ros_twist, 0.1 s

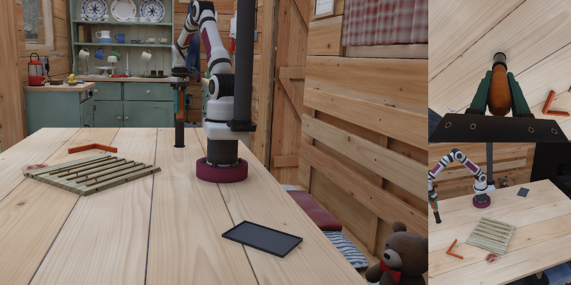R 122 -416 918, 0 -1 -100, 66 75 -1, 30. Camera 188 1221 1149, -13 -97 -22, -99 12 2

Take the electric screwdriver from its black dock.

twist: {linear: {x: 0.000, y: 0.001, z: 0.016}, angular: {x: 0.00, y: 0.00, z: 0.00}}
gripper: {position: 0.000}
